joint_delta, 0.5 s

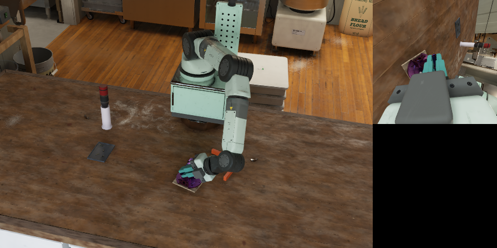R joints -35 73 -20 71 -20 75 51, 486 32 96, -23 -77 -60, -17 -57 80, 10. Camera 1693 292 1228, -79 -17 -59, -23 97 3

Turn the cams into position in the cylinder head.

R545405538620533334478490
